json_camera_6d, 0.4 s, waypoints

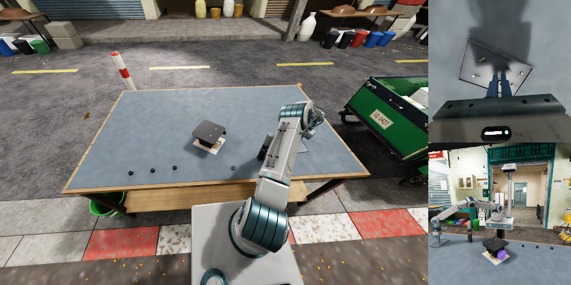R 555 -15 953, 2 61 79, -59 -63 51, 6. Base. Camera 755, 0 -62 -78
{"arm": {"position": [0.555, -0.015, 0.953], "rotation": [-0.810, 0.476, -0.342, -0.586, -0.633, 0.506], "gripper": 0.006}, "base": [0.000, 0.000, 0.000]}

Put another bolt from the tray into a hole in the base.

{"arm": {"position": [0.515, -0.038, 0.927], "rotation": [-0.814, 0.414, -0.407, -0.578, -0.647, 0.497], "gripper": 0.000}, "base": [0.000, 0.000, -0.001]}
